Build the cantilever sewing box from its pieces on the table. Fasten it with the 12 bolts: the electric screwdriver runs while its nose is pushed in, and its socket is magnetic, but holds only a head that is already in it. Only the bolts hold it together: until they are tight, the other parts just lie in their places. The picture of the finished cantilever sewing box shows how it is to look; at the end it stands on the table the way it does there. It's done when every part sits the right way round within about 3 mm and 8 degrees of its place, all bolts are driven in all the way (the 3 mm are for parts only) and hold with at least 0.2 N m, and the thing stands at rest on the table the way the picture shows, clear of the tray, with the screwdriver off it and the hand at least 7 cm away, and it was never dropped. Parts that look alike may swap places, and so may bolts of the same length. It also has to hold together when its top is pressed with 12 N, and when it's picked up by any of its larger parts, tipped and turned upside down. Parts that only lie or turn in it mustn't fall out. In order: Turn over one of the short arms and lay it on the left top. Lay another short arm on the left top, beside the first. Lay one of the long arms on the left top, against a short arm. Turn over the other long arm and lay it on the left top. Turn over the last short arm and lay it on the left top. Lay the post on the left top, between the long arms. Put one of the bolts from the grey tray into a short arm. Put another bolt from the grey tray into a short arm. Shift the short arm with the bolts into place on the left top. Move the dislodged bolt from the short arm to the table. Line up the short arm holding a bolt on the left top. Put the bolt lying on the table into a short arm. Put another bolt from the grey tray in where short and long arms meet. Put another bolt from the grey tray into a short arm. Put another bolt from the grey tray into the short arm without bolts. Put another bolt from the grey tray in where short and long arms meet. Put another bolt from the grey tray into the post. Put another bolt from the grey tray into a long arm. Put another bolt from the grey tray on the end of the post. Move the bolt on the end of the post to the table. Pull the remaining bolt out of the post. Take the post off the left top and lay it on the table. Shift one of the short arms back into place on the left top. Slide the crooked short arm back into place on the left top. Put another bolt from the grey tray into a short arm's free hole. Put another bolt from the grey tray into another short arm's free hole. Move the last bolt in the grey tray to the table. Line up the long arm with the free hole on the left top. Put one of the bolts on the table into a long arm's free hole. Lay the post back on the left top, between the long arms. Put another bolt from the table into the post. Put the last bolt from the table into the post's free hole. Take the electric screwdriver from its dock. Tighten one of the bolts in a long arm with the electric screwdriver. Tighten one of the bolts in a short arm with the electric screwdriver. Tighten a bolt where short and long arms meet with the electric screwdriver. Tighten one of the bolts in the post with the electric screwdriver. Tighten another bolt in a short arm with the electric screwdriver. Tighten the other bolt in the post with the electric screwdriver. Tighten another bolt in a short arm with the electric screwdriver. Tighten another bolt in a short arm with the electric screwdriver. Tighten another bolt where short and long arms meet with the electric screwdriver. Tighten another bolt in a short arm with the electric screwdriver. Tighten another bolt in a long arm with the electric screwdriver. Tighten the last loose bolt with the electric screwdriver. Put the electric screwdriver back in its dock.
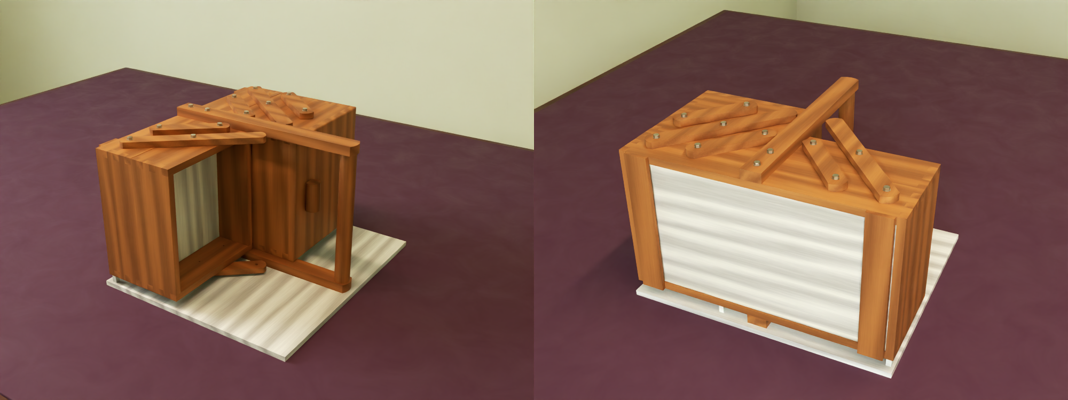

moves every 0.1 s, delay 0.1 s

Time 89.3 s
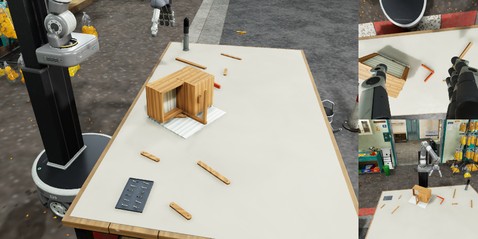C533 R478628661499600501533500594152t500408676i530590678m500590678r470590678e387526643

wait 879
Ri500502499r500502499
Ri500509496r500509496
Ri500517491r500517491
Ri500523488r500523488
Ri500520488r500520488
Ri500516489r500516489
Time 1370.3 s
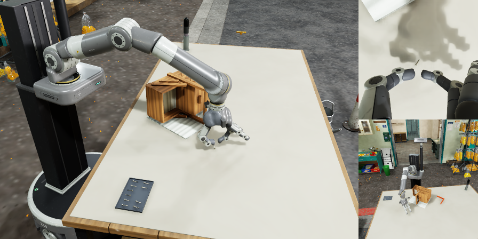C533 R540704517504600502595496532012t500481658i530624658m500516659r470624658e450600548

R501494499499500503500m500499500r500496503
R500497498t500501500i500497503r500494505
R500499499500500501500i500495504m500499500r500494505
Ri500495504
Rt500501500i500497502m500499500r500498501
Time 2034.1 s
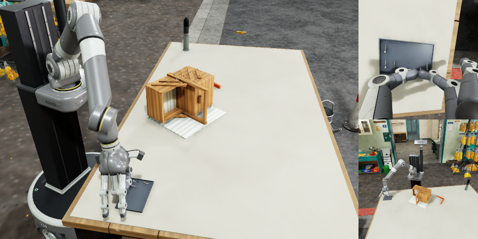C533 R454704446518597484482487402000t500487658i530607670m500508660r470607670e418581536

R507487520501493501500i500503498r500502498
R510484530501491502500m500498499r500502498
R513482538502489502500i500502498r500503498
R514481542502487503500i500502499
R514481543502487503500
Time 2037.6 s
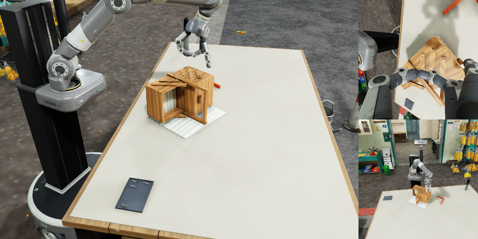C533 R512646613461592500592539502000t500488658i530613666m500508660r470613666e440581596

R505522517500495502500
R503526508500498501500
R502523503500499500500
R500515501
R500508500
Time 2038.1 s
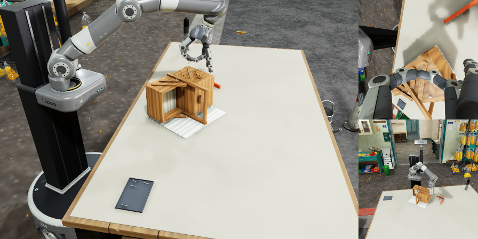C533 R515658622458591496590542510000t500488658i530613666m500508660r470613666e447590602

hold
R500501499
hold
R500500500
hold
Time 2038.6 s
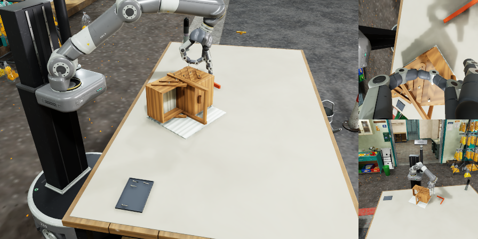C533 R515660622458591496590542510000t500488658i530613666m500508660r470613666e447590601

hold
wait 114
R500501500500500498500
R500503500501500495500
R499502500501500495500
hold
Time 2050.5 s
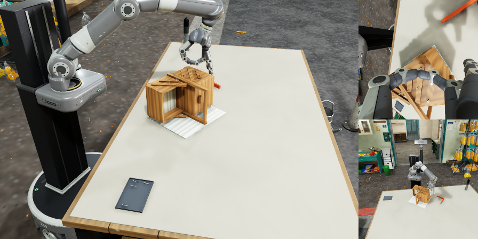C533 R515661622462593496592538511000t500488658i530613666m500508660r470613666e446587601

hold
hold
hold
R500500500
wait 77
R500501500
R500502500e498501503
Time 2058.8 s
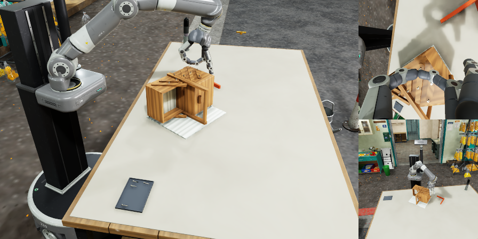C533 R515661622463593496592537511000t500488658i530613666m500508660r470613666e444586600

R500503500
hold
hold
hold
hold
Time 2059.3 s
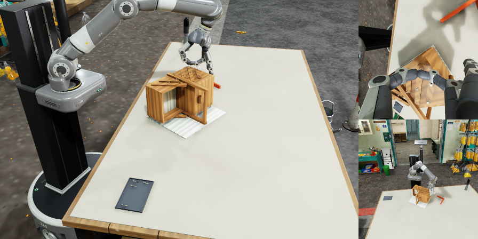C533 R515662622463593496592537511000t500488658i530613666m500508660r470613666e444586601

hold
hold
hold
hold
hold
